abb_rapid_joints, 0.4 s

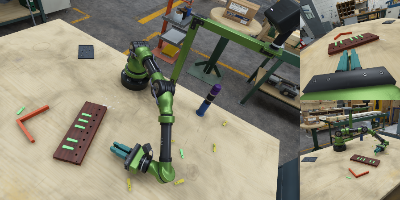R joints -53 80 -16 49 -99 143 -103, 418 197 814, 9 -99 -13, -100 -9 0, 12. Camera 654 378 1460, -62 -24 -74, -53 83 18
MoveAbsJ [-52.8,79.7,-16.4,48.6,-99.2,143.0,-102.7], vmax, fine, tool0;
g_MoveTo 11.7;

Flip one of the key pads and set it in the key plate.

MoveAbsJ [-54.3,83.3,-19.8,42.4,-99.5,147.4,-108.8], vmax, fine, tool0;
g_MoveTo 8.9;
